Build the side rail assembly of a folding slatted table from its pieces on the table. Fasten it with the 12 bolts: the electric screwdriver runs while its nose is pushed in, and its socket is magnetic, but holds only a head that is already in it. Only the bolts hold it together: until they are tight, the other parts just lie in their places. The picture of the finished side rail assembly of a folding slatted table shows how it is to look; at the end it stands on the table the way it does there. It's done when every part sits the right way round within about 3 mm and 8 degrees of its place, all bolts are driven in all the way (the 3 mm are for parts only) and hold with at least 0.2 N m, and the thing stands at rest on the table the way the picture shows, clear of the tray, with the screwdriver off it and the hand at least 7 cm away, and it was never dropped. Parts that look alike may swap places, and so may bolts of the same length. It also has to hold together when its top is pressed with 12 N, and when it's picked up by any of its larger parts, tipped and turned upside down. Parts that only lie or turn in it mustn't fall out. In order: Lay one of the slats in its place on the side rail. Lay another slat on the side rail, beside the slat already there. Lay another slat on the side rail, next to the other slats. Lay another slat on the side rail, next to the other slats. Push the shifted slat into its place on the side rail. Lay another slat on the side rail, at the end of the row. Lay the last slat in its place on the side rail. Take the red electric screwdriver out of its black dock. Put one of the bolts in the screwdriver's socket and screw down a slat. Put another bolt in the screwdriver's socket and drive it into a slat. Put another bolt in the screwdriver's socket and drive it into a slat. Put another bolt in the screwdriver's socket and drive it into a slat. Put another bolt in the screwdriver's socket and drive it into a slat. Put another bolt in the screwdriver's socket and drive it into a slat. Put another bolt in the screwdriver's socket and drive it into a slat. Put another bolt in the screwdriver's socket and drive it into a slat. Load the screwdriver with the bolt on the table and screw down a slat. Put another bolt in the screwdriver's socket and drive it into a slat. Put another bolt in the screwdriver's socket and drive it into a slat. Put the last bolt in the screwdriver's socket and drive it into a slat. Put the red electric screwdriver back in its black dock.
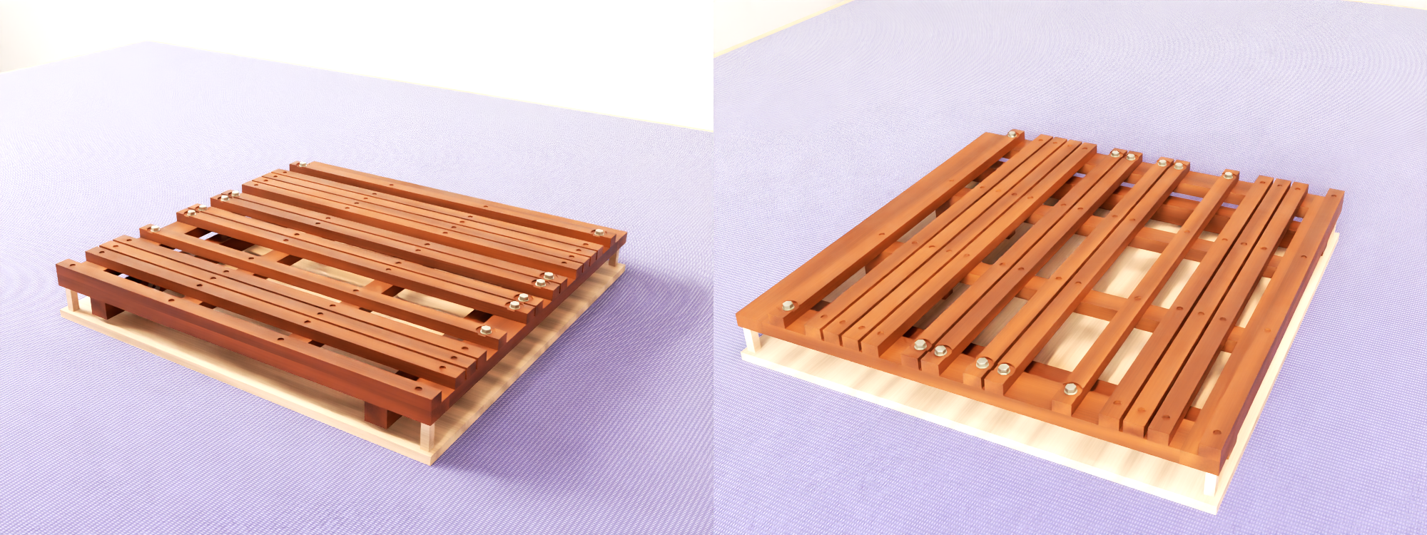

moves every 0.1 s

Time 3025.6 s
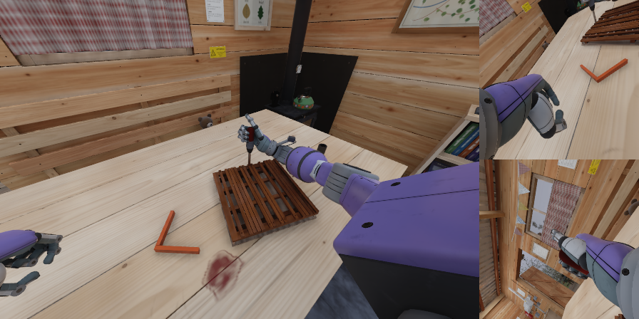C538 R499570382417466455459481589000t567595579i521541580m504538575r488536569e566569315 L403590277500600500493500400004t518467606i518439608m507457574r490460566e390539180 E462538

hold
hold
hold
R501505501
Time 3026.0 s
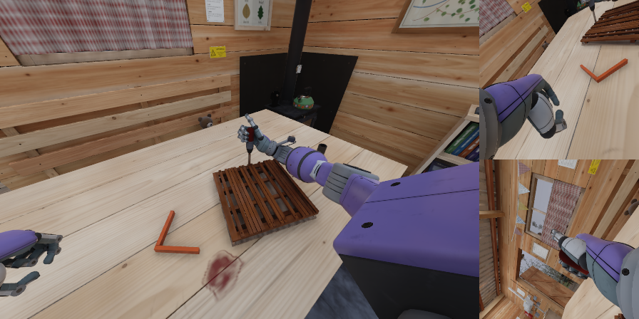C538 R499571382417466455459481589000t567595579i521541580m504538575r488536569e566569315 L403590277500600500493499400004t518467606i518439608m507457574r490460566e390539180 E462538

hold
hold
hold
R501505500
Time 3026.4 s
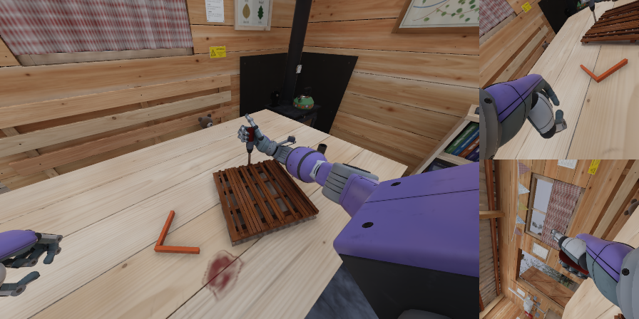C538 R499571382417466455459481589000t567595579i521541580m504538575r488536569e566570315 L403590277500600500493500400004t518467606i518439608m507457574r490460566e390539180 E462538

hold
hold
hold
R500505501
